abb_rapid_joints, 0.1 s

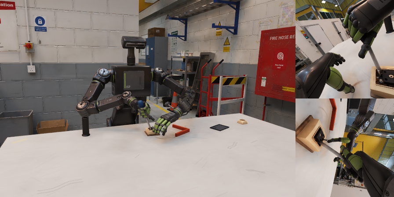R joints 43 33 -59 119 -1 -62 -6, 549 -76 118, 82 -29 -49, 42 90 16, 0, tips 68 95 79, 21 33 77, 5 27 66, -11 24 61, -28 39 74. L joints 63 28 -71 70 113 -36 -43, 593 4 48, 6 -46 -88, -49 76 -43, 85, tips 15 3 125, 21 -97 125, 4 -97 125, -12 -98 122, -28 -97 106. Torso joints 323. Base. Camera 1665 -465 468, -92 34 -19, 34 94 1
T_ROB_R: MoveAbsJ [43.5,32.6,-58.5,119.0,-1.3,-61.7,-6.5], vmax, fine, tool0;
T_ROB_R: g_MoveTo 0.0;
T_ROB_R: Set_thumb [67.7,94.9,79.0];
T_ROB_R: Set_index [20.7,32.5,77.4];
T_ROB_R: Set_middle [5.2,26.7,66.1];
T_ROB_R: Set_ring [-10.9,24.2,61.4];
T_ROB_R: Set_little [-27.5,39.2,73.5];
T_ROB_L: MoveAbsJ [63.3,27.6,-70.8,69.6,112.8,-36.1,-43.0], vmax, fine, tool0;
T_ROB_L: g_MoveTo 85.3;
T_ROB_L: Set_thumb [14.5,3.1,124.6];
T_ROB_L: Set_index [21.1,-97.1,125.2];
T_ROB_L: Set_middle [4.0,-97.3,125.1];
T_ROB_L: Set_ring [-12.1,-97.8,121.7];
T_ROB_L: Set_little [-27.6,-96.6,106.3];
Set_torso [323.3];
Set_base [0.0,0.0,0.0];

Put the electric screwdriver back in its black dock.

T_ROB_R: MoveAbsJ [40.4,30.9,-55.7,119.0,-2.3,-61.8,-10.2], vmax, fine, tool0;
T_ROB_R: Set_thumb [64.7,96.0,80.0];
T_ROB_R: Set_index [20.8,31.8,71.7];
T_ROB_R: Set_middle [5.5,28.8,60.7];
T_ROB_R: Set_ring [-10.6,26.6,56.0];
T_ROB_R: Set_little [-27.4,39.0,70.4];
T_ROB_L: MoveAbsJ [63.3,27.6,-70.8,69.6,112.8,-36.1,-42.9], vmax, fine, tool0;
T_ROB_L: g_MoveTo 85.6;
T_ROB_L: Set_thumb [14.6,3.3,124.6];
T_ROB_L: Set_index [21.0,-97.3,125.2];
T_ROB_L: Set_middle [4.1,-97.4,125.1];
T_ROB_L: Set_ring [-12.1,-98.0,121.7];
T_ROB_L: Set_little [-28.1,-98.3,106.0];
